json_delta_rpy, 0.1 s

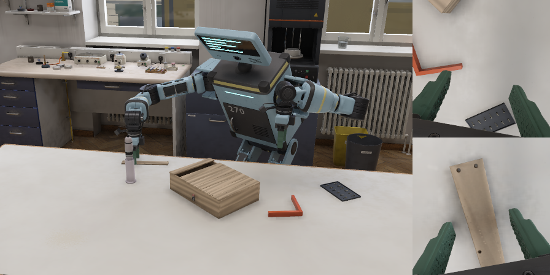R 581 -308 783, -1 0 -100, -80 -60 0, 65. L 400 370 993, 0 0 -100, -94 -35 1, 70. Base. Camera 1858 1143 1643, -73 -58 -37, -63 78 1

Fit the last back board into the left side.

{"right": {"position": {"x": 0.4, "y": -0.9, "z": -1.0}, "grip": 0.45}}
